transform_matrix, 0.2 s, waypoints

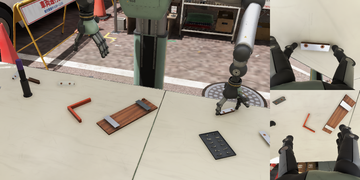R 576 -115 319, 0 0 -100, 0 100 0, 126, tips 0 -75 145, 23 74 147, 0 74 147, -23 74 147. L 423 544 21, -1 1 -100, 63 -78 -1, 101, tips 0 60 145, 23 -102 129, 0 -58 147, -23 -102 129. Base. Camera 1524 389 808, -80 -24 -56, -30 96 1
right matrix: -1.000 0.002 -0.003 0.576 0.002 1.000 -0.002 -0.115 0.003 -0.002 -1.000 0.319; gripper: 0.126; thumb: 0.000 -0.075 0.145; index: 0.023 0.074 0.147; middle: 0.000 0.074 0.147; ring: -0.023 0.074 0.147
left matrix: 0.778 0.628 -0.007 0.423 0.628 -0.778 0.008 0.544 -0.001 -0.011 -1.000 0.021; gripper: 0.101; thumb: 0.000 0.060 0.145; index: 0.023 -0.102 0.129; middle: 0.000 -0.058 0.147; ring: -0.023 -0.102 0.129
base: 0.000 0.000 0.000

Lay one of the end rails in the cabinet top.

right matrix: -1.000 0.002 -0.002 0.576 0.002 1.000 -0.001 -0.115 0.002 -0.001 -1.000 0.320
left matrix: 0.778 0.628 -0.007 0.423 0.628 -0.778 0.008 0.544 -0.001 -0.011 -1.000 0.016; gripper: 0.100; index: 0.023 -0.103 0.129; middle: 0.000 -0.058 0.146; ring: -0.023 -0.103 0.129
